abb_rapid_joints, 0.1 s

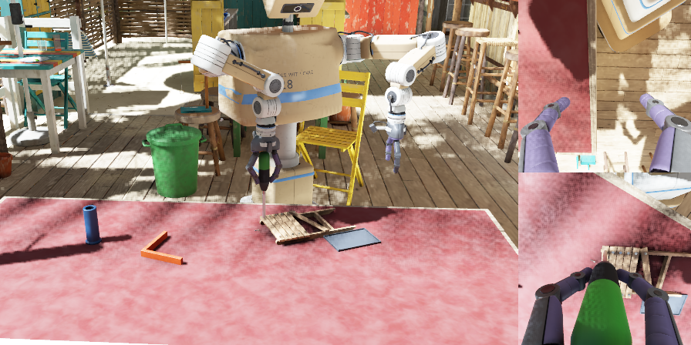R joints 109 29 -123 130 -63 -2 103, 289 -233 157, 0 -3 -100, 12 99 -3, 28, tips 0 -23 146, 0 22 146. L joints 100 33 -112 115 -71 0 144, 345 235 151, 0 0 -100, -89 45 0, 100, tips 0 58 146, 0 -58 147. Torso joints 536. Base. Camera 1710 -998 828, -82 43 -37, 46 89 0
T_ROB_R: MoveAbsJ [108.9,29.1,-122.7,130.0,-63.3,-2.3,102.8], vmax, fine, tool0;
T_ROB_R: g_MoveTo 28.3;
T_ROB_R: Set_thumb [0.0,-23.1,145.6];
T_ROB_R: Set_index [0.0,21.9,145.9];
T_ROB_L: MoveAbsJ [100.4,32.7,-112.4,114.6,-71.1,0.2,143.5], vmax, fine, tool0;
T_ROB_L: g_MoveTo 99.6;
T_ROB_L: Set_thumb [0.0,58.5,146.4];
T_ROB_L: Set_index [0.0,-57.7,146.9];
Set_torso [536.3];
Set_base [0.0,0.0,0.0];

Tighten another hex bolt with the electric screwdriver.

T_ROB_R: MoveAbsJ [108.9,33.5,-123.1,127.3,-61.8,0.9,96.0], vmax, fine, tool0;
T_ROB_R: g_MoveTo 13.6;
T_ROB_R: Set_thumb [0.0,4.5,133.2];
T_ROB_R: Set_index [0.0,-15.9,125.4];
T_ROB_L: MoveAbsJ [100.5,32.6,-112.4,114.6,-71.1,0.2,143.6], vmax, fine, tool0;
T_ROB_L: g_MoveTo 99.8;
T_ROB_L: Set_thumb [0.0,58.6,146.4];
T_ROB_L: Set_index [0.0,-58.0,146.9];
